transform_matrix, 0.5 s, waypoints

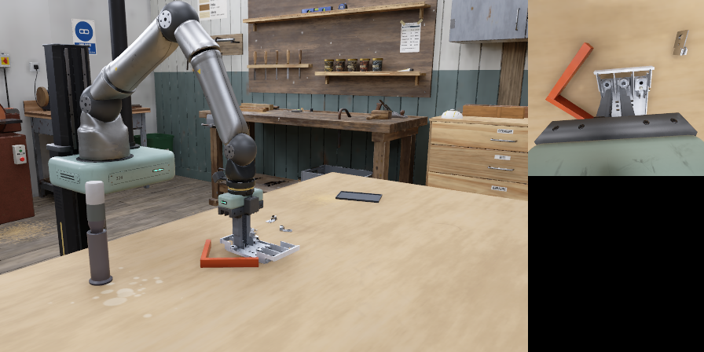R 560 32 30, 0 0 -100, 4 100 0, 13. Base. Camera 1290 -777 430, -62 76 -22, 78 63 0
matrix: -0.999 0.043 -0.002 0.560 0.043 0.999 0.000 0.032 0.002 0.000 -1.000 0.030; gripper: 0.013
base: 0.000 0.000 0.000

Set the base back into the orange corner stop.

gripper: 0.000
